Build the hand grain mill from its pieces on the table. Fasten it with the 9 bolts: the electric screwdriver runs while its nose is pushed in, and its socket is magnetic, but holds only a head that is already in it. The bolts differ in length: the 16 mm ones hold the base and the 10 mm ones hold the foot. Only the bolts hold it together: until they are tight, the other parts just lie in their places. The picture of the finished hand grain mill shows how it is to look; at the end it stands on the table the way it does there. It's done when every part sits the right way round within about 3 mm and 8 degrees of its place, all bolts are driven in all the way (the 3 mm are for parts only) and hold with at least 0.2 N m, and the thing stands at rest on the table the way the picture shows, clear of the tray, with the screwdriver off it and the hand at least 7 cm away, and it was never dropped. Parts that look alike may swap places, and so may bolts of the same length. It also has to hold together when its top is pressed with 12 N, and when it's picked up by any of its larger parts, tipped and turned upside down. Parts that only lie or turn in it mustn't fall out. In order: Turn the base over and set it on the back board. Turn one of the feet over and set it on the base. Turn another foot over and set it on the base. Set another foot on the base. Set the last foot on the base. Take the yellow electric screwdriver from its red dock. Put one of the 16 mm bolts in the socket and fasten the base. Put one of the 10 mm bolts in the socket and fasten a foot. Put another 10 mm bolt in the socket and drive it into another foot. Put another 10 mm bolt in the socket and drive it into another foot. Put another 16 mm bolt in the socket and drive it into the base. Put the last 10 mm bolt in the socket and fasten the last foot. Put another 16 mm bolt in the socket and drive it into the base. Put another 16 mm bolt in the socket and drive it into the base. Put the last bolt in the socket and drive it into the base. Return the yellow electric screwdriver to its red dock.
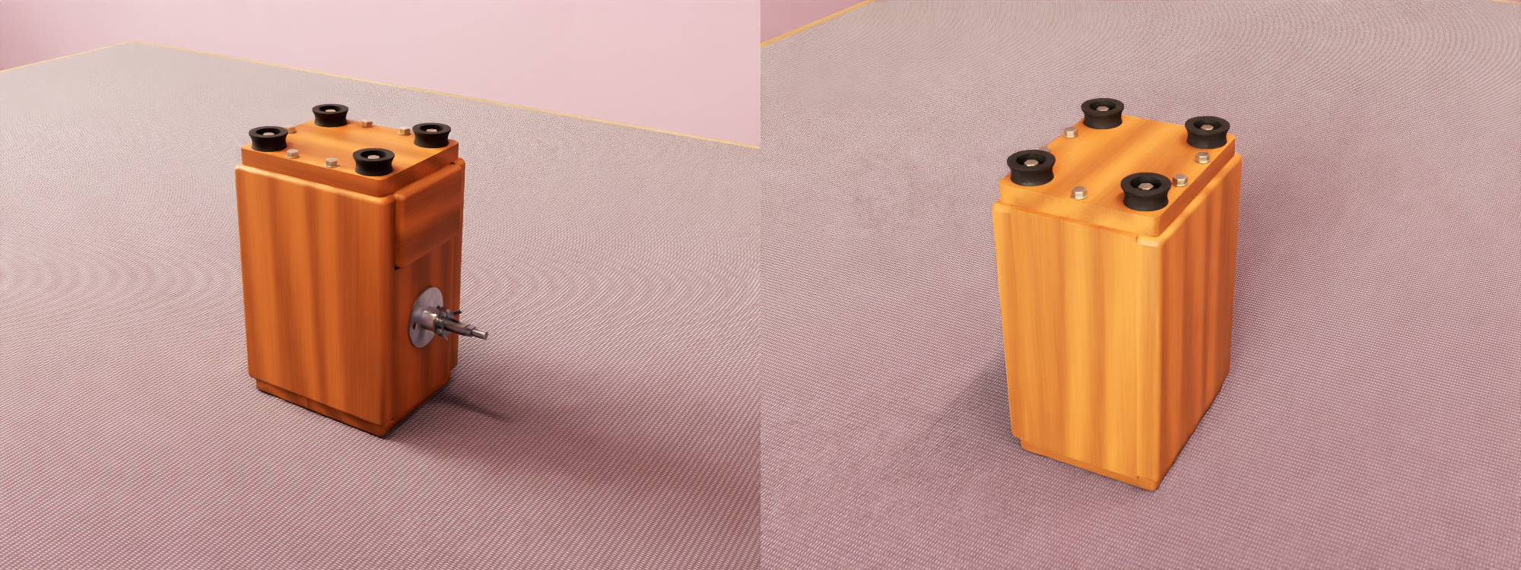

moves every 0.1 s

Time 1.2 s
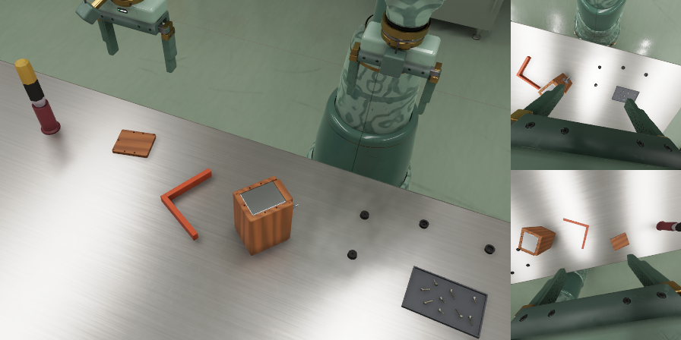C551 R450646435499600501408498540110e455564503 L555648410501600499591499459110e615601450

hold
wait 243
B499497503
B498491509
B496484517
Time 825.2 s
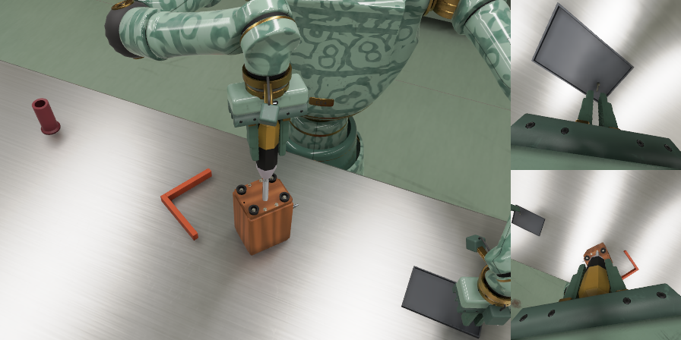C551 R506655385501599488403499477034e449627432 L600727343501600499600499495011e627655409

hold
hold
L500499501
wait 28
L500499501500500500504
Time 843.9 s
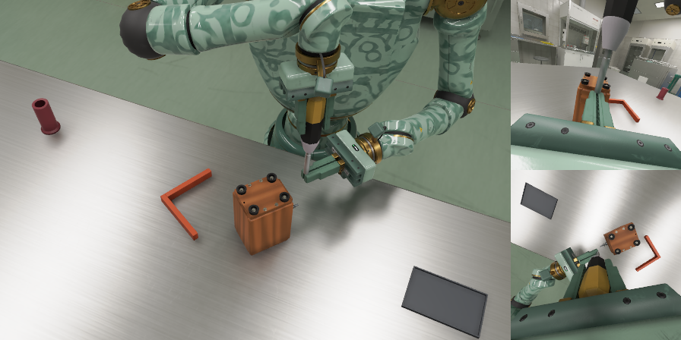C551 R526661405502599488403499477034e456625429 L525695405410502456456501590002e624714479

R500497501
R500497501
hold
hold
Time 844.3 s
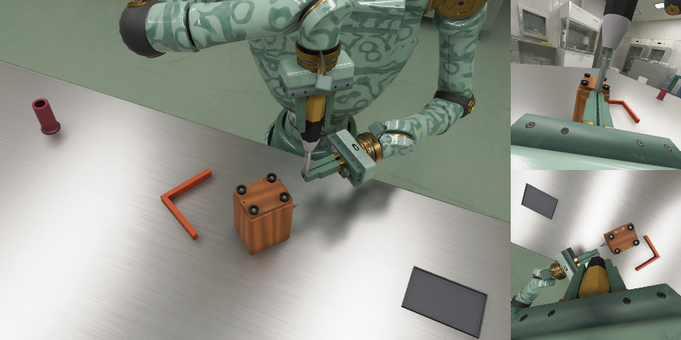C551 R526660405502599487403499477034e456624429 L525695405410502456456501590001e624714479

hold
hold
hold
hold
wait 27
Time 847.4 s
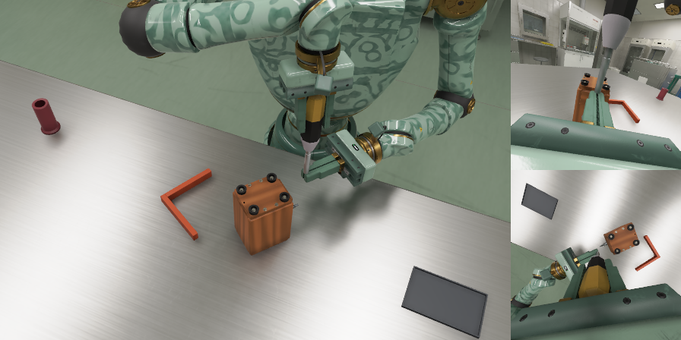C551 R526660405502599488403499477034e456624429 L525695405410502456456501590002e624714479

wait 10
L500500501500500500514
L500500501500500500509
hold
hold
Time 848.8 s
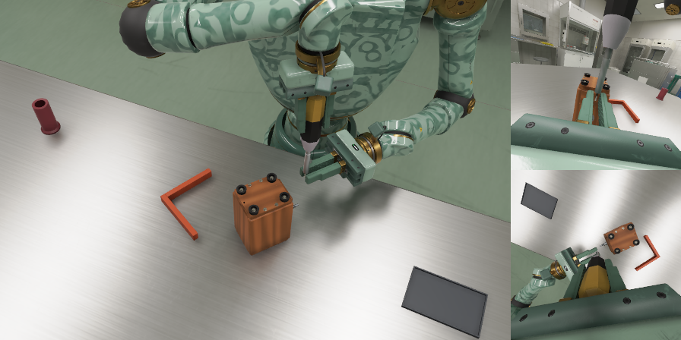C551 R526660405502599488403499477034e456624429 L525695405410502456456501590011e624714479

hold
R500497500
R497495498
R492492496e496501502
R486490493 Le498500501
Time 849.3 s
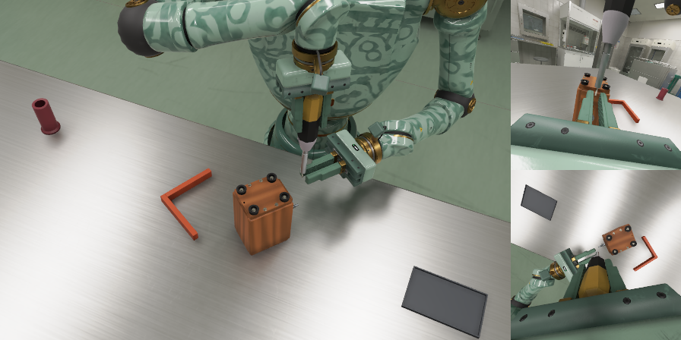C551 R524658404502599488403499477034e455624430 L525695405410502456456501590011e624713479

R481490491
R478492488 L498497500501500499496
R476493486 L495492498502500497500
R475496487 L491491496502500495500
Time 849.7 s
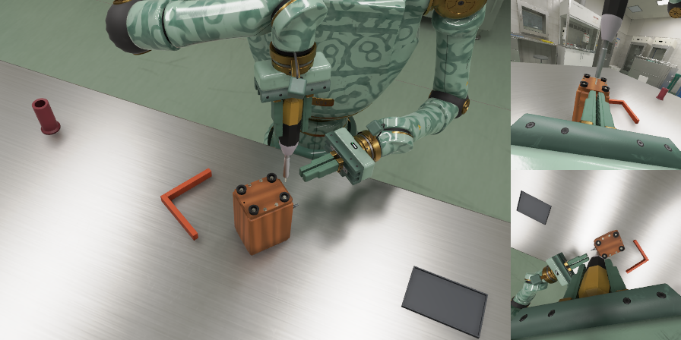C551 R514656398502599488403499477034e450625432 L523694405410505456456500590004e621714479

R474497487 L487490493503500493500e465506496
R475498486 L483492491504499492500e455505496
R475498486 L480495490505499492500e451503495
R475499487 L479500489505500492500e453500493
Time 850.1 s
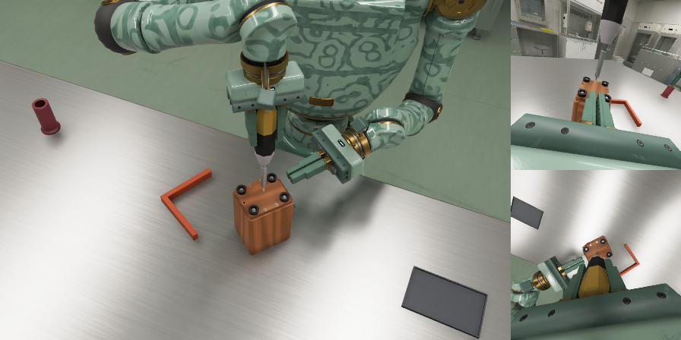C551 R504655393502599488403499477034e445627435 L516691401412517456456500590004e605716477

R476500487 L480503491504500491500
R480500489 L484505493503500493500e473497492
R487499493 L490506495502500495500
R493499497 L495507498502500497500
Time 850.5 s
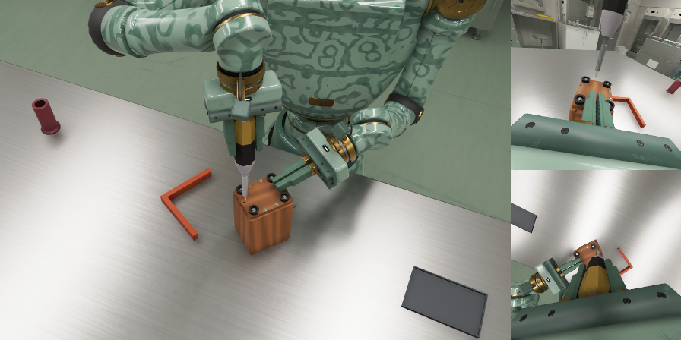C551 R496656389502599488403499477034e441629436 L510694398414527457456500590004e593715474

L498507500
L499508501
R500498500 L500512500
L500514500
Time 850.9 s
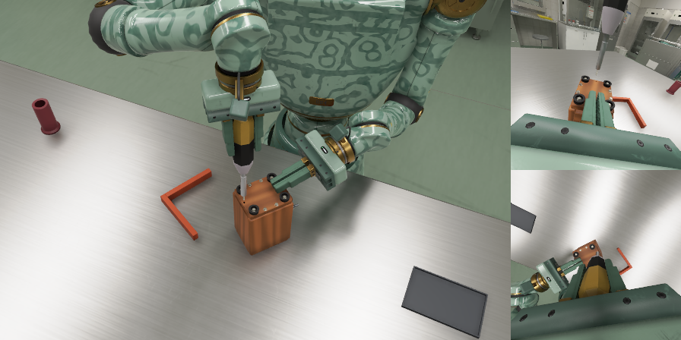C551 R496656389501599488403499477034e441629437 L509694398413525457456500590004e592715475

L501516500
L501517500
hold
hold
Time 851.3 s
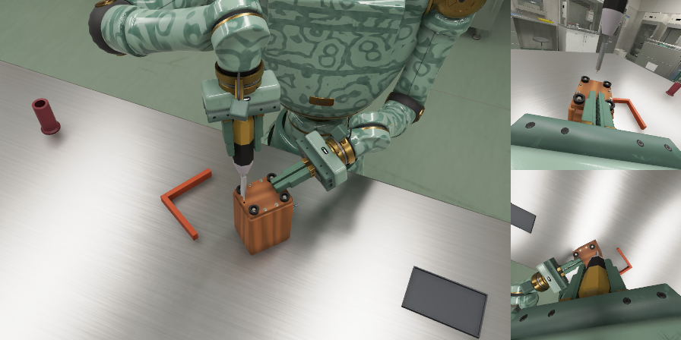C551 R496656389501599488403499477034e441629437 L510694398413523457456500590004e593715475

hold
hold
hold
hold
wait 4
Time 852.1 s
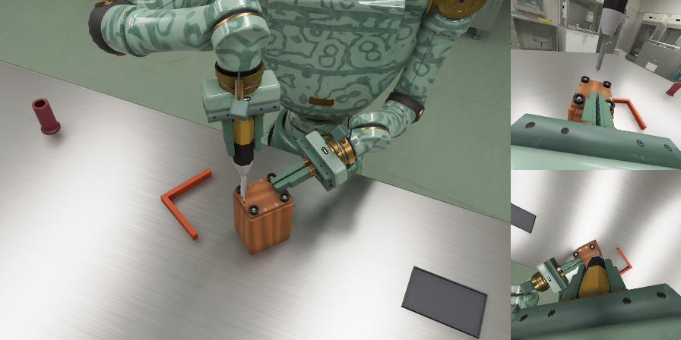C551 R496656389501599488403499477034e441629437 L510694398413522457456500590004e593715476

hold
hold
hold
hold
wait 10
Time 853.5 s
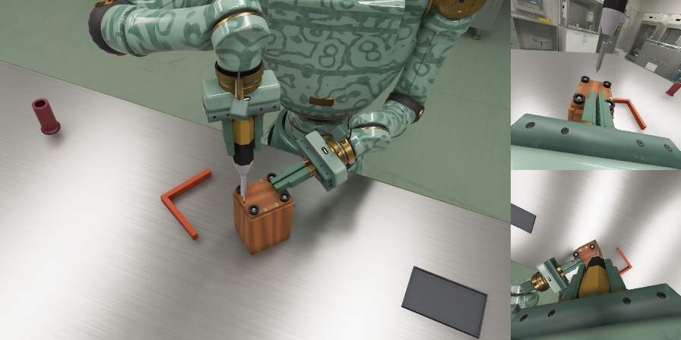C551 R496656389501599488403499477034e441629437 L510694398413522457456500590004e593715476

hold
hold
hold
hold
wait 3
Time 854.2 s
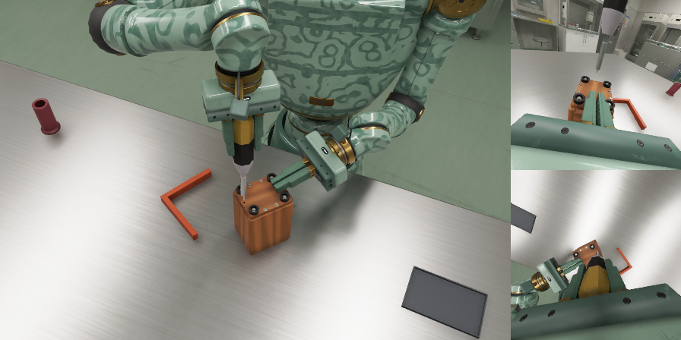C551 R496656389501599488403499477034e441629437 L510694398413522457456500590004e593715476

hold
hold
hold
hold
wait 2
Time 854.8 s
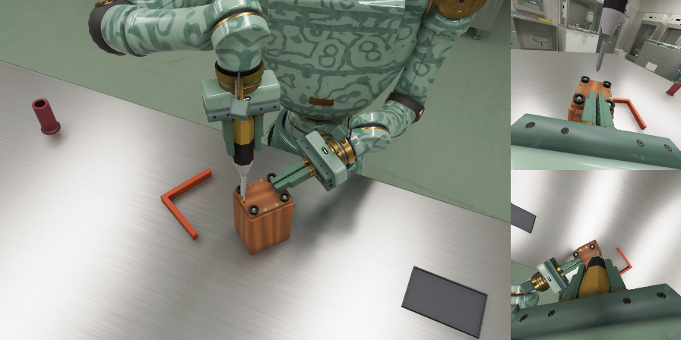C551 R496656389501599488403499477034e441629437 L510694398413522457456500590004e593715476

hold
hold
hold
hold
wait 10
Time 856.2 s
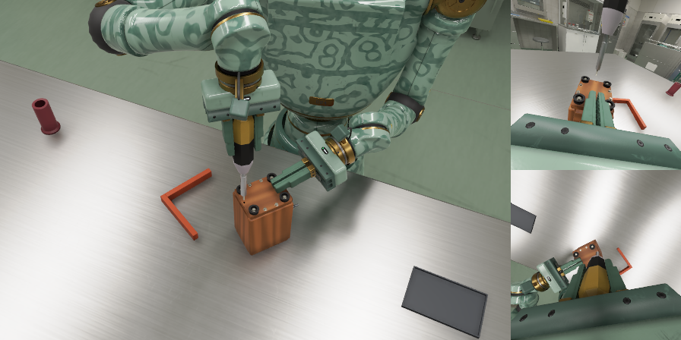C551 R496656389501599488403499477034e441629437 L510694398413522457456500590004e593715476

hold
hold
hold
hold
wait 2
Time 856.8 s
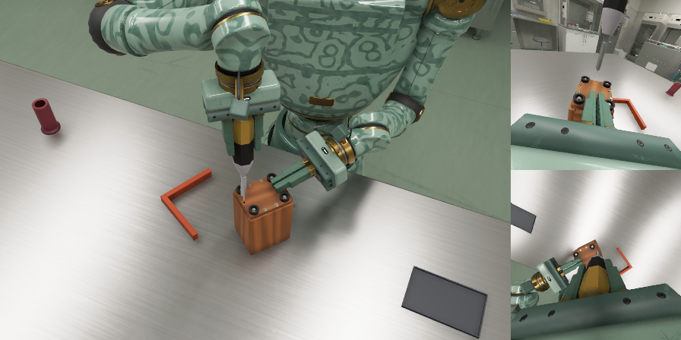C551 R496656389501599488403499477034e441629437 L510694398413522457456500590004e593715476

hold
hold
hold
hold
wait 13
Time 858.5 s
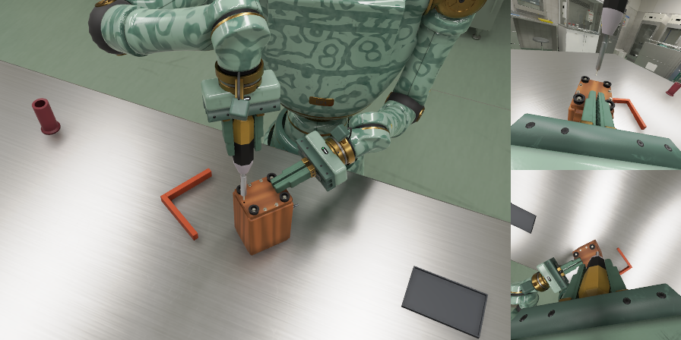C551 R496656389501599488403499477034e441629437 L510694398413522457456500590004e593715476

hold
hold
hold
hold
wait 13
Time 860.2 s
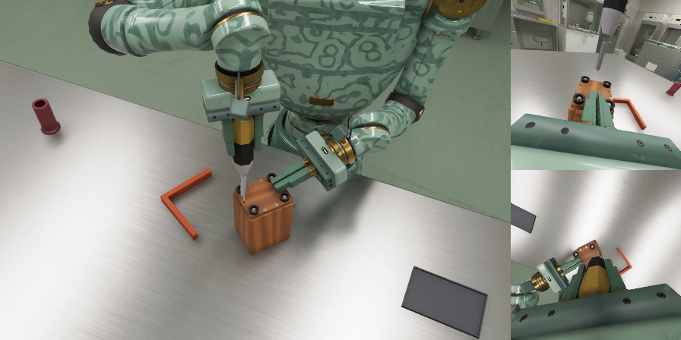C551 R496656389501599488403499477034e441629437 L510694398413522457456500590004e593715476

hold
hold
hold
hold
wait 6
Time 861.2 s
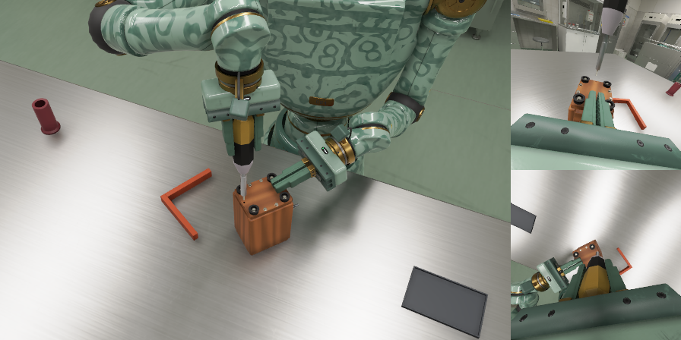C551 R496656389501599488403499477034e441629437 L510694398413522457456500590004e593715476

hold
hold
hold
hold
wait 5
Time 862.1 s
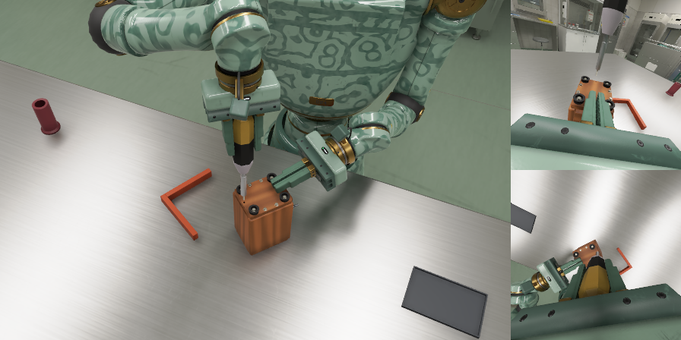C551 R496656389501599488403499477034e441629437 L510694398413522457456500590004e593715476

hold
hold
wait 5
L500517499
hold
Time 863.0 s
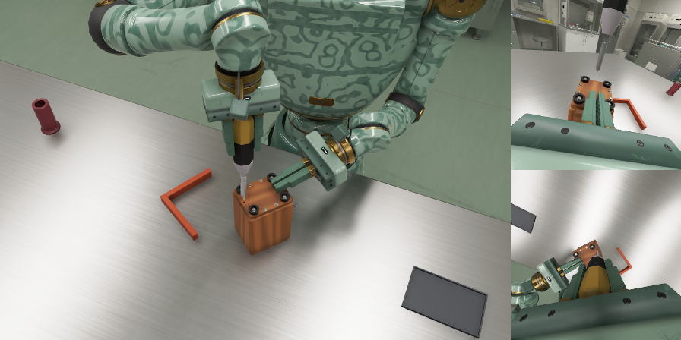C551 R496656389501599488403498477034e441629437 L510694398413523457456500590004e593715475

hold
hold
hold
hold
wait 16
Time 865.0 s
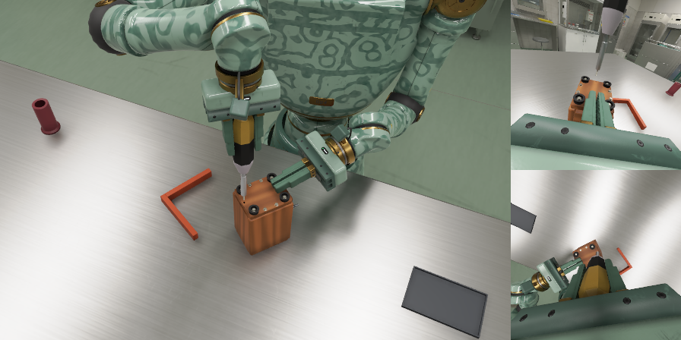C551 R496656389501599488403498477034e441629437 L510694398413523457456500590004e593715475

hold
hold
hold
hold
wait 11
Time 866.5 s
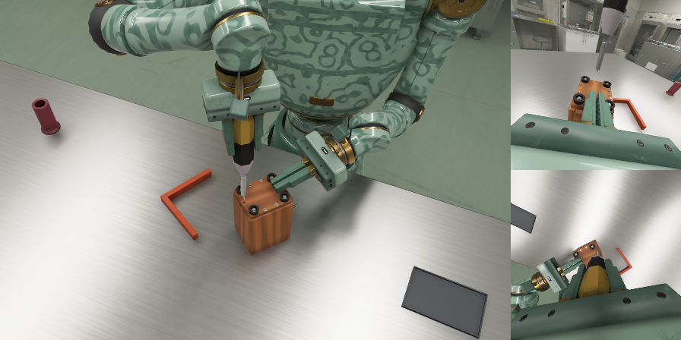C551 R496656389501599488403498477034e441629437 L510694398413523457456500590004e593715475

hold
hold
hold
hold
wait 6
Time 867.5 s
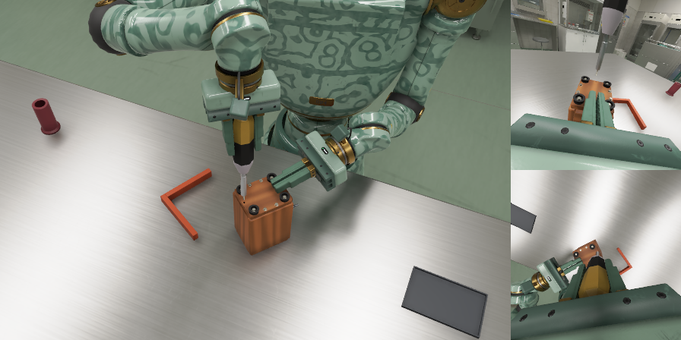C551 R496656389501599488403498477034e441629437 L510694398413523457456500590004e593715475

hold
hold
hold
hold
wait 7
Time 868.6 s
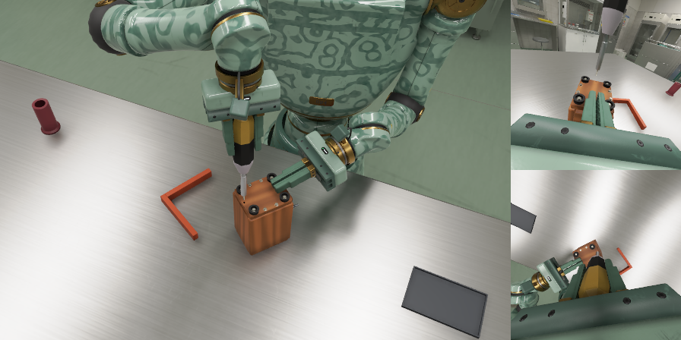C551 R496656389501599488403498477034e441629437 L510694398413523457456500590004e593715475

hold
hold
hold
hold
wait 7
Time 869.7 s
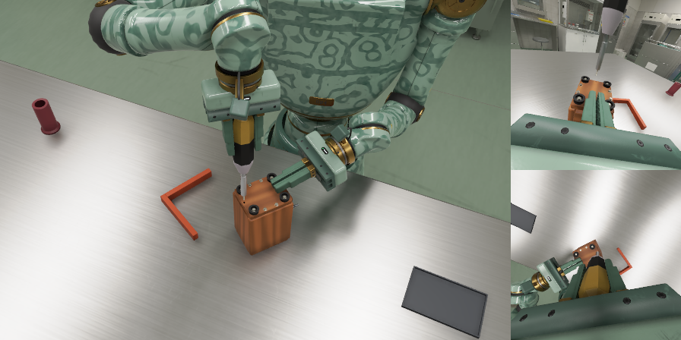C551 R496656389501599488403498477034e441629437 L510694398413523457456500590004e593715475

hold
hold
hold
hold
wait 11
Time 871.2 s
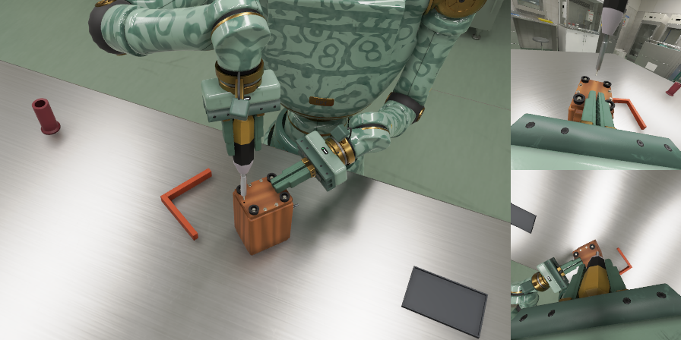C551 R496656389501599488403498477034e441629437 L510694398413523457456500590004e593715475

hold
hold
hold
hold
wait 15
